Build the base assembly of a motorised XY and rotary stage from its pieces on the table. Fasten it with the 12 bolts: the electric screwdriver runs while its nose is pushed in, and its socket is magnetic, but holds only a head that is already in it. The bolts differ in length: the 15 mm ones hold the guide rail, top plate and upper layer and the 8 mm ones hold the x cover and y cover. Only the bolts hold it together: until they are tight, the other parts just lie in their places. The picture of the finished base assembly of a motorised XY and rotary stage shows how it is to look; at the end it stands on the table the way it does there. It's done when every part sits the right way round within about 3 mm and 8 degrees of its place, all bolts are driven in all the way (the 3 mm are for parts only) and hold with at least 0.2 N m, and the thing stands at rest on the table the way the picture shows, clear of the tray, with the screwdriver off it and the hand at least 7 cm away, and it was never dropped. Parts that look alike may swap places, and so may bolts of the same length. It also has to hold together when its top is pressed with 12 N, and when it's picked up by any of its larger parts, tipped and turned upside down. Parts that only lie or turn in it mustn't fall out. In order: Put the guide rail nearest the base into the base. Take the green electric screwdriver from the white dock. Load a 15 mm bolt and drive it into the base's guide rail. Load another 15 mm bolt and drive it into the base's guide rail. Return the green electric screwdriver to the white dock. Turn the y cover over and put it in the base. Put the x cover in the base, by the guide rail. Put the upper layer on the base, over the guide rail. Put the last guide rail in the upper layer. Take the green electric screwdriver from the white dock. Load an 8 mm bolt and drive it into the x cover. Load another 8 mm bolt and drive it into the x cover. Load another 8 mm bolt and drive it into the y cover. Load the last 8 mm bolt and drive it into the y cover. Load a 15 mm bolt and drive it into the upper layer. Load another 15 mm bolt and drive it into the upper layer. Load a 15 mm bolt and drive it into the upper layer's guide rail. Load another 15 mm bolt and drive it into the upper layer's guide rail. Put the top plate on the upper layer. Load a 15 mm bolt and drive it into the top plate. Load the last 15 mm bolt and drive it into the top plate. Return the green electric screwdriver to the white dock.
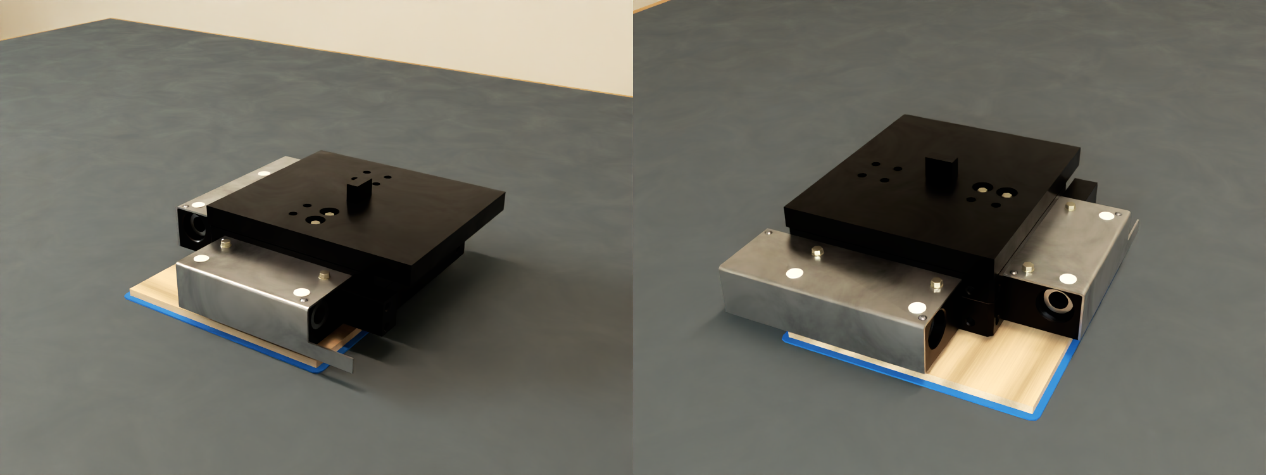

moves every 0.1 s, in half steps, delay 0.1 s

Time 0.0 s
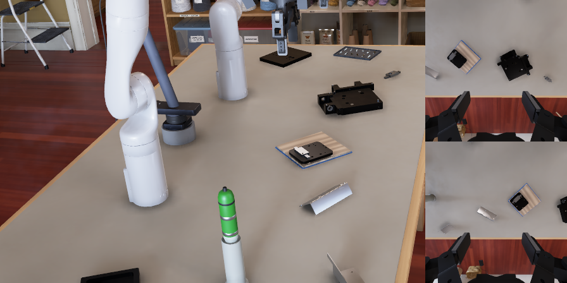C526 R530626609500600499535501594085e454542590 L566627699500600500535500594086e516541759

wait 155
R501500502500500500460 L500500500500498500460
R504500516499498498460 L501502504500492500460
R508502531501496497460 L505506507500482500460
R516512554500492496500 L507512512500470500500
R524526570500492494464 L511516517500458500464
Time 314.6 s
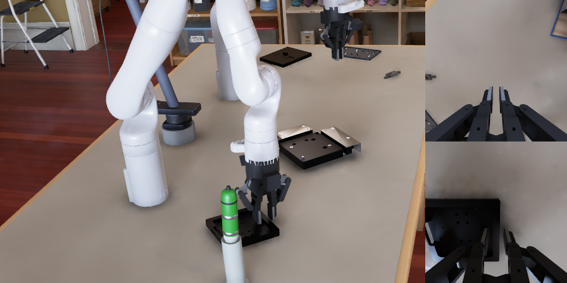C526 R507711568495600498591505540027e490556586 L576675726500600500417500444011e527544761

R500500500500500500473
hold
hold
hold
hold
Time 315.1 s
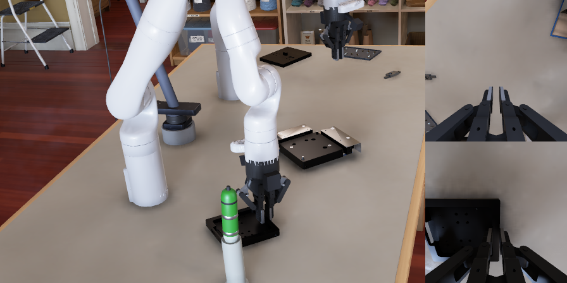C526 R507711568496600498591505540011e490556586 L576675726500600500417500444011e527544761

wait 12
R500498500
R500494500
R498484501
R500472500
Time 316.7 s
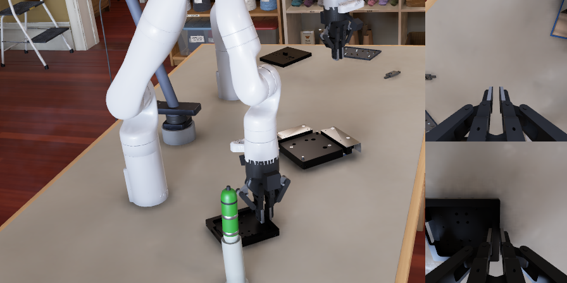C526 R507710568496600498591505540012e489556586 L576675726500600500417500444011e527544761

R503458501
R507448506500506500500
R513444518500516500500
R524446529499526503500e478480555
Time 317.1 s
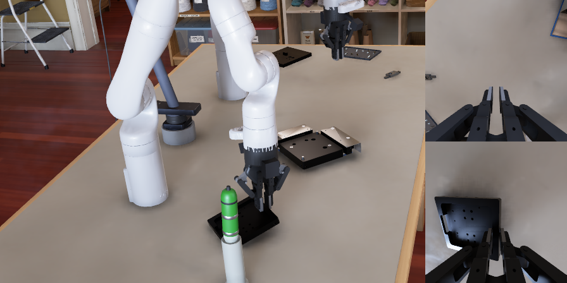C526 R508700570496600499593504535013e481550591 L576675726500600500417500444011e527544761

R535456547499536503500e495488572
R542464561500546500500e508494583
R545476573502550499500e514502589
R551480577499552498500e518508594
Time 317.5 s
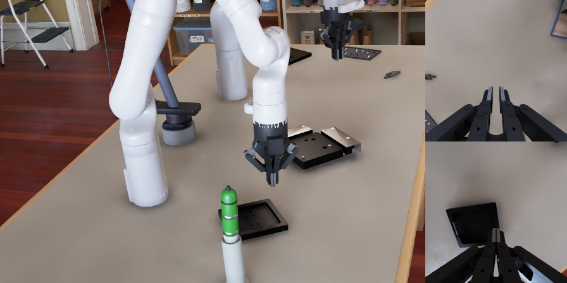C526 R515692580496600500599504510000e480548603 L576675726500600500417500444011e527544761

R485508478500486500500e496500474
hold
hold
L500500500
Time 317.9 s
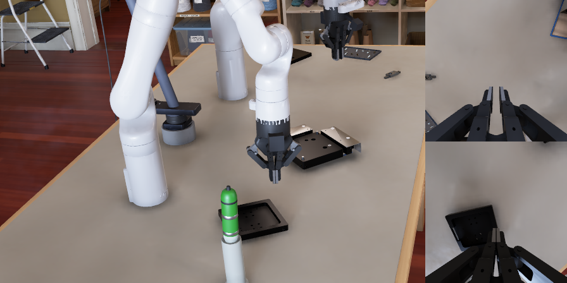C526 R515693579496600500599504510000e481549606 L576675726500600500417500444011e527544761

hold
R497500499 L500500500
hold
hold
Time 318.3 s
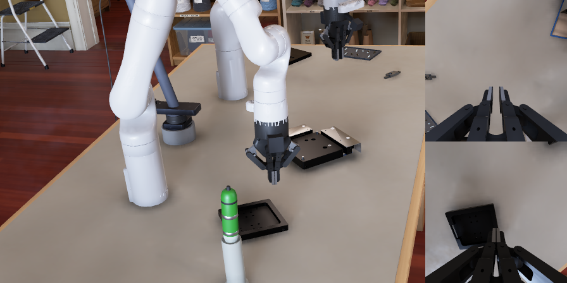C526 R515693579496600500599504511000e480548604 L576675726500600500417500444011e527544761

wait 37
R499498498
R499494496500500500540
R495476487500500500540
R491456478499500498540
R490432463499500496529
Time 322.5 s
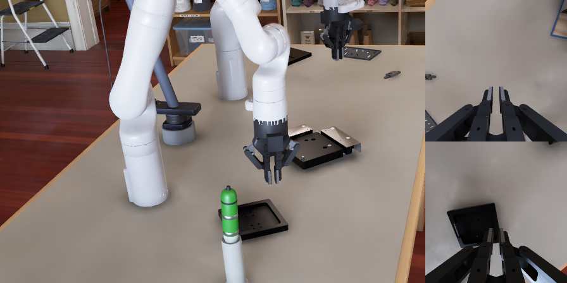C526 R514691578496600500599504512022e478547604 L576675726500600500417500444011e527544761

R487420456
R487424456501500497500
R488442464501500497500
R492466479
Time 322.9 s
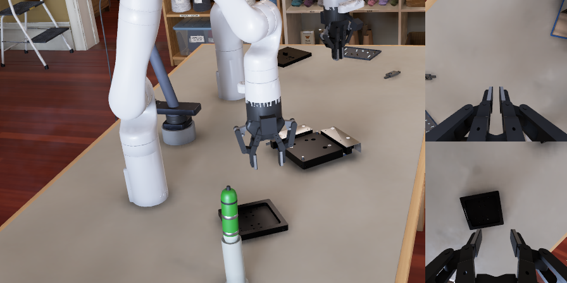C526 R512676570498600500599502512051e465543604 L576675726500600500417500444011e527544761

R496486491
R499498498
hold
hold
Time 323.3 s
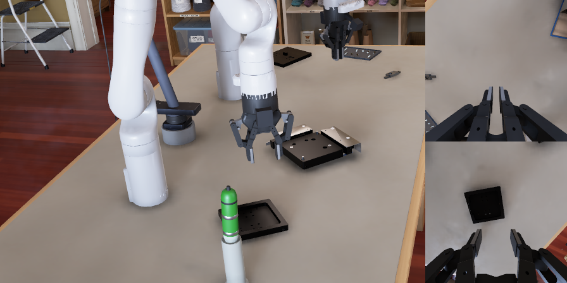C526 R510671567499600500599501512051e461542603 L576675726500600500417500444011e527544761

hold
R500500500
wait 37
R501502502
R504512505500498500476
R506532511499494503500
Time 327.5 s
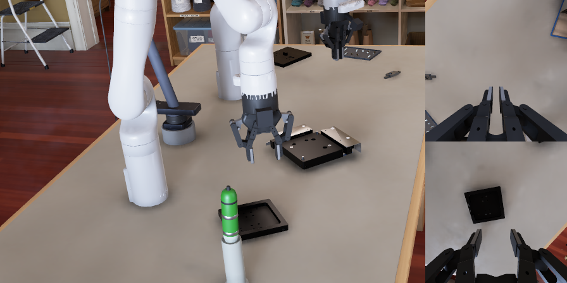C526 R511671567499600500599501512051e462542603 L576675726500600500417500444011e527544761

R509556514499488503500
R516578520499484503500
R517592521500482504500
R516594524500482504500e586536491
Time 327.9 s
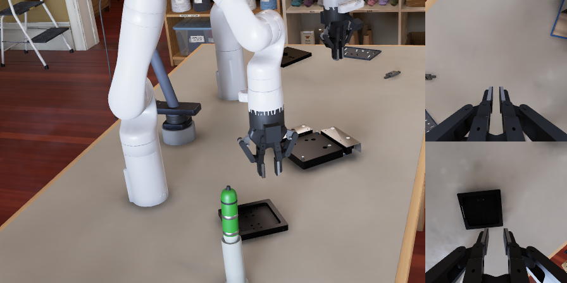C526 R514687571496600499597504522027e475547601 L576675726500600500417500444011e527544761

R509580518499486503500
R506556511
R504532505
R503514501500498500500
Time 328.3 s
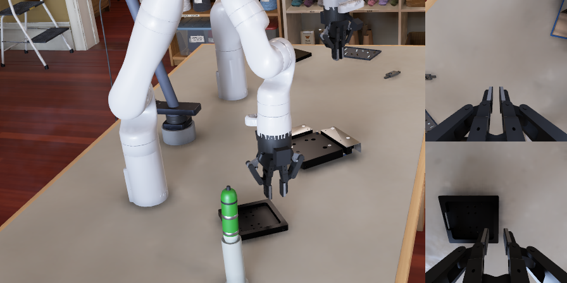C526 R515700574494600498596506528027e487552599 L576675726500600500417500444011e527544761

R500504500
hold
R500500500
hold
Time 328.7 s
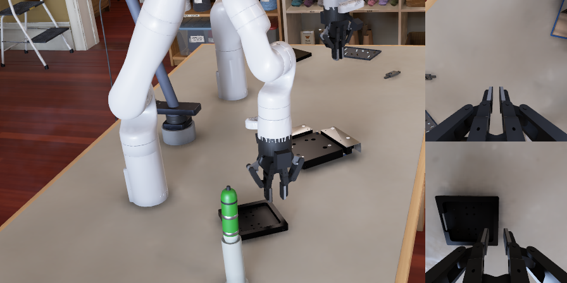C526 R515700574494600498595506529027e488553599 L576675726500600500417500444011e527544761

hold
R500500500
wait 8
R500502500
R500510500
R498520501
R497532499500502500500
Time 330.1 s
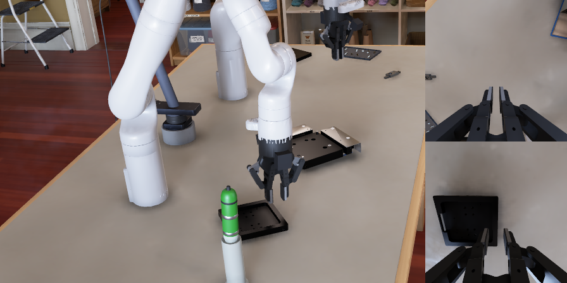C526 R515702574494600498595506529027e489554598 L576675726500600500417500444011e527544761

R497536497499502498500
R496534500
R496526500
R500516500
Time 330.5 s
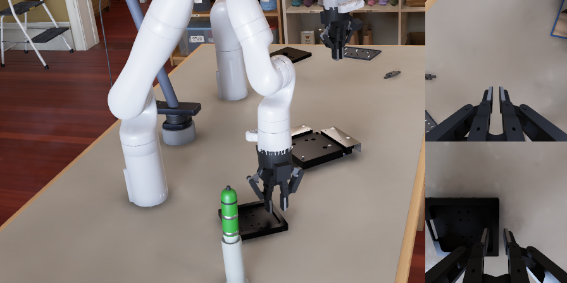C526 R515709573495600498596506528027e493556596 L576675726500600500417500444011e527544761

R500510500
hold
hold
hold
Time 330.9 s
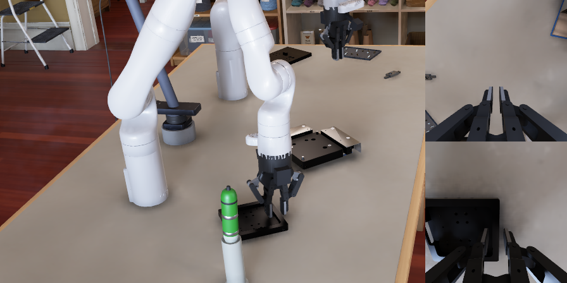C526 R515711573495600498596506528027e495558594 L576675726500600500417500444011e527544761

hold
R500500500500500500473
hold
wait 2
R500500500
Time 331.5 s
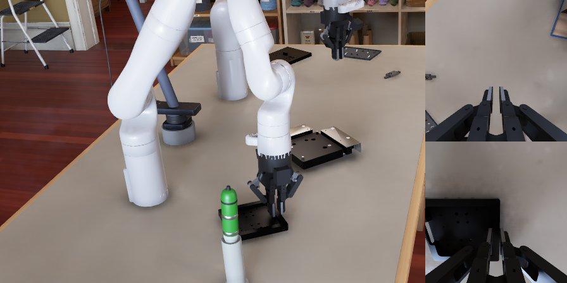C526 R514711573495600498596506528011e495558594 L576675726500600500417500444011e527544761

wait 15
R500498500
R500492500
R500482500
R503468501
R503454503500502500500e469476531
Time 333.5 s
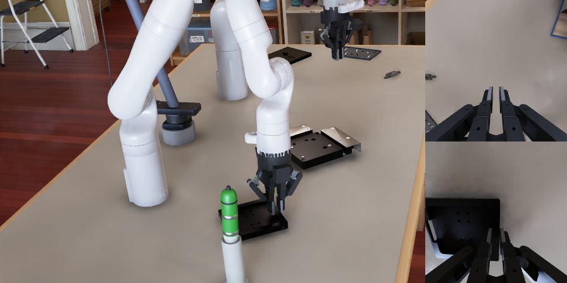C526 R514708573495600498596505528012e494557594 L576675726500600500417500444011e527544761

R509444512500508500500
R516444524500520500500
R524450540499532503500
R532460556501544502500e493494571
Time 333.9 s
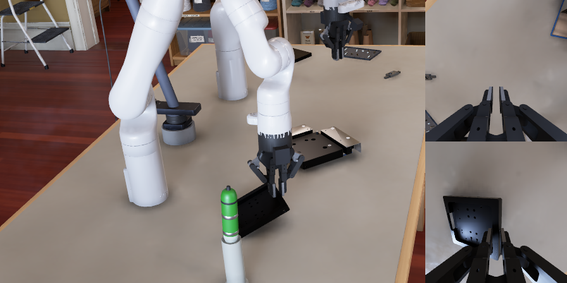C526 R517696578496600499599504515001e485551604 L576675726500600500417500444011e527544761

R541470568500550500500e506504590
R546478577500554500500e516514599
R491504488500492500500e498498484
hold
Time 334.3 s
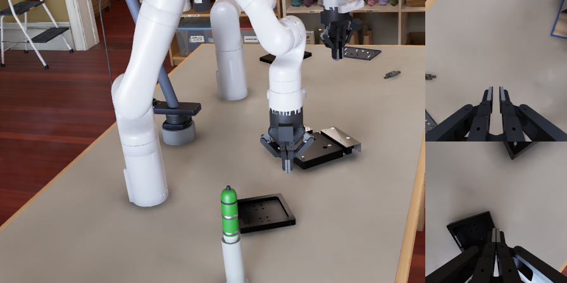C526 R525691591496600501599504487000e486551618 L576675726500600500417500444011e527544761

hold
L500500500
hold
L500500500
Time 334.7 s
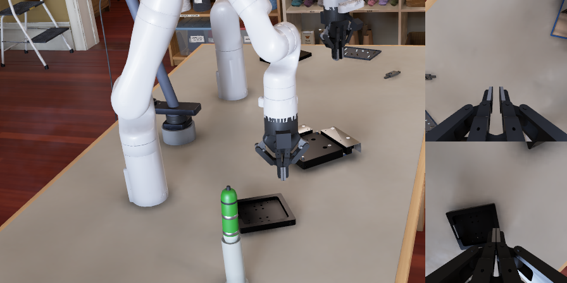C526 R520693584496600500600504501000e485550611 L576675726500600500417500444011e527544761

hold
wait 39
R502502499500498500526
R502506493500492500500
R501512485501484502500
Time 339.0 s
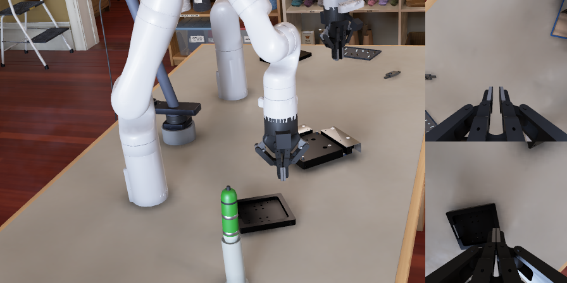C526 R520693583496600500600504502000e485550611 L576675726500600500417500444011e527544761

R501518480501480502500
R502526478499478503500
R500528483498482501500
R500524489500490500500
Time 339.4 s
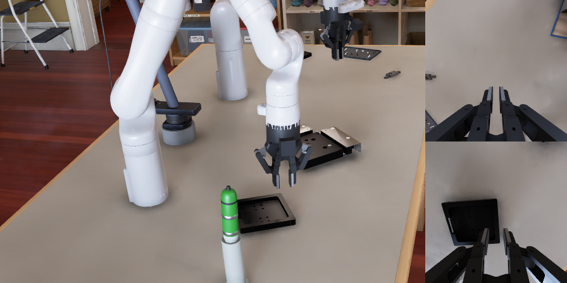C526 R521697580494600499599506515026e489552607 L576675726500600500417500444011e527544761

R498516494500496500500
hold
R500502500
hold
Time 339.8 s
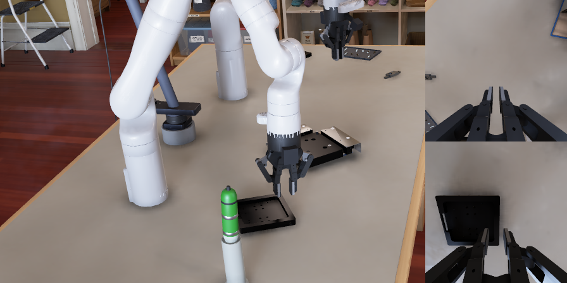C526 R521701578494600499598506519026e491554605 L576675726500600500417500444011e527544761

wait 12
R500504500
R499512498
R497522499
R498532501
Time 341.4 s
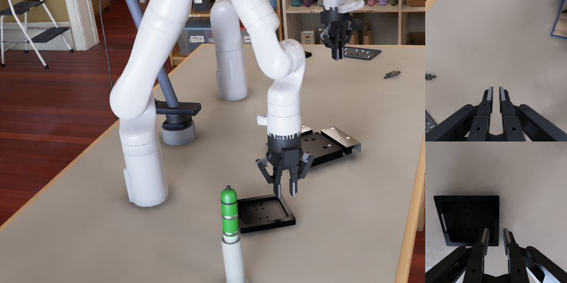C526 R521702578494600499598506519026e493555604 L576675726500600500417500444011e527544761

R500534504
R499530503
R501522502
R500514500
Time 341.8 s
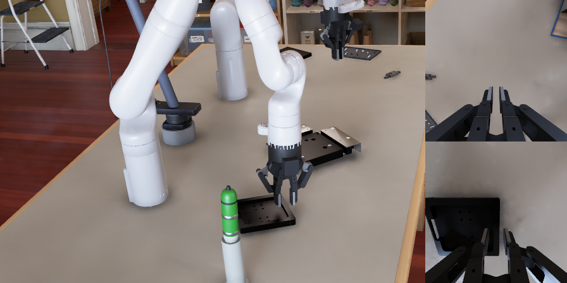C526 R521708578494600499598506519026e497558603 L576675726500600500417500444011e527544761

R499508498
hold
R498502501
hold
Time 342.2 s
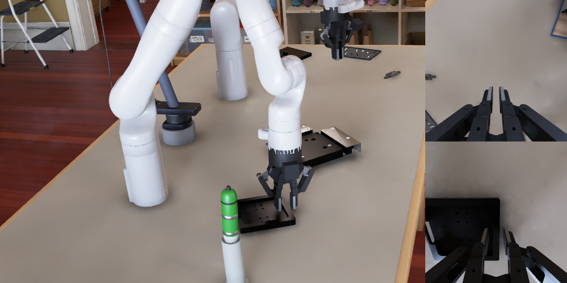C526 R520710578494600499598506519026e499559601 L576675726500600500417500444011e527544761

hold
R502498499500500500474
hold
hold
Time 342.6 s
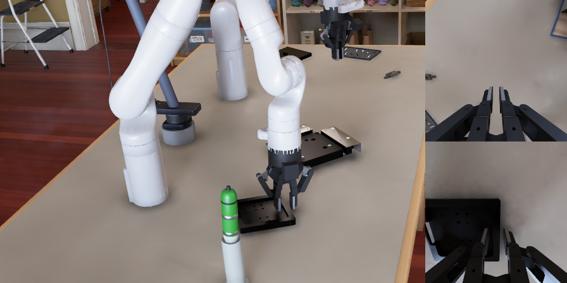C526 R520710578494600499598506519014e499559602 L576675726500600500417500444011e527544761

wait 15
R500498500
R501490502e495496510
R501478502
R501462502
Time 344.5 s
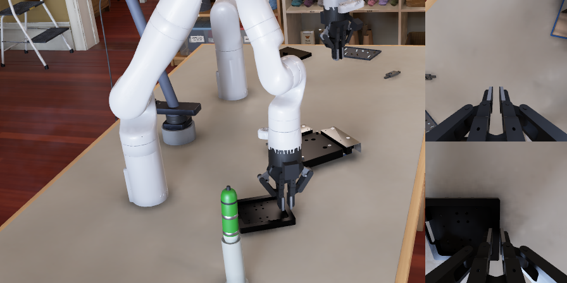C526 R520709579495600499598505519012e497558603 L576675726500600500417500444011e527544761

R503452503501504502500
R511444513501512502500
R518446525501524502500
R525452544500534500500e482490565
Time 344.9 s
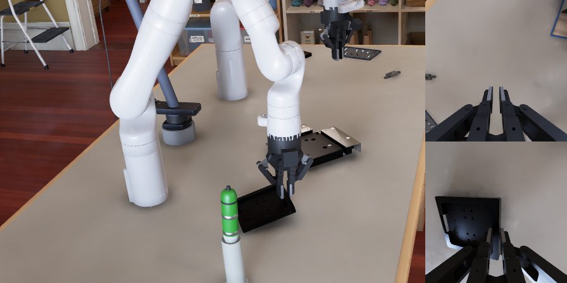C526 R522699580495600500599505513012e490553607 L576675726500600500417500444011e527544761

R531462559500544500500e493500584
R535474570500550500500e501508594
R540480572500554500500e507518596
R486510475500480500500e500496466
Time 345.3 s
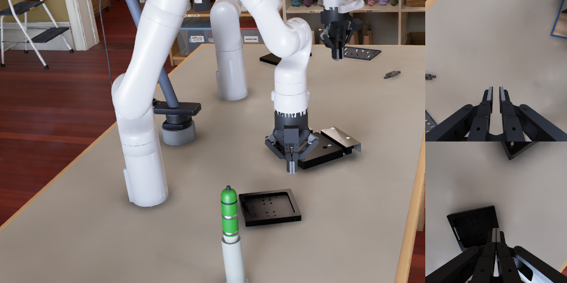C526 R527692591495600502599505486000e489553620 L576675726500600500417500444011e527544761

hold
hold
R495502493 L500500500
R500500500
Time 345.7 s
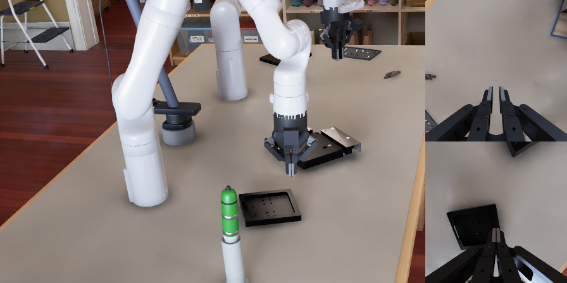C526 R526693588495600502600505494000e489553616 L576675726500600500417500444011e527544761

L500500500
hold
hold
hold
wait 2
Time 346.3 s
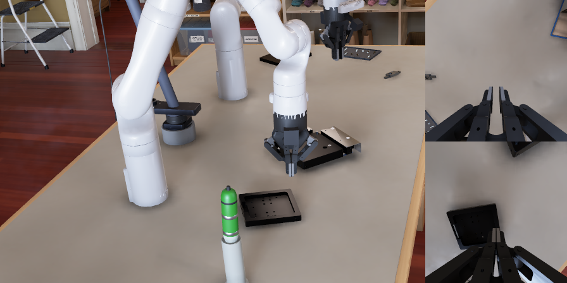C526 R526693588495600501600505494000e489553616 L576675726500600500417500444011e527544761

hold
hold
hold
hold
R500500500
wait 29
R499498498
R499494496500500500540
R496482491499500498540
R494466483499500498540
R489446472499500498540
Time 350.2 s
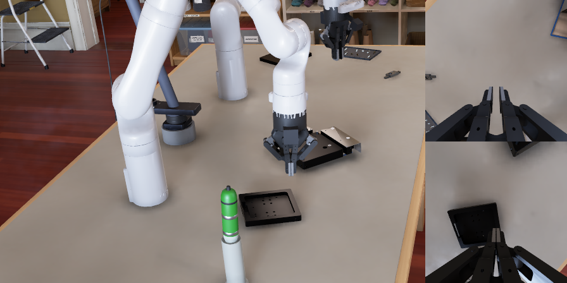C526 R525691586496600501600504494013e485551615 L576675726500600500417500444011e527544761

R486434464499500496526
R486426463
R487434466499500498500
R493448471499502498500
